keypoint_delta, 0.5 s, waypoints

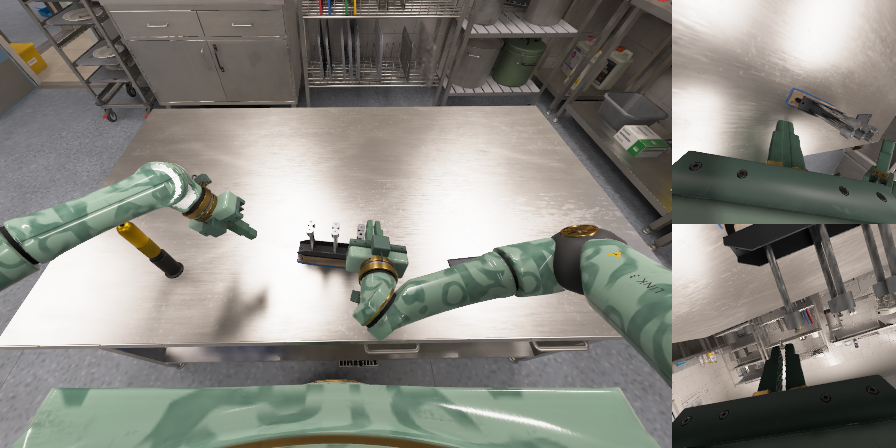R 83 485 333, 5 27 96, -99 -13 9, 6. L -203 528 343, 50 86 5, 86 -50 9, 0. Base. Head 0 55. Camera 1431, 0 82 57, 100 0 0

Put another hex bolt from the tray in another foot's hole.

R401520496469427512481432505 L500500500503498501496503500 B500500500
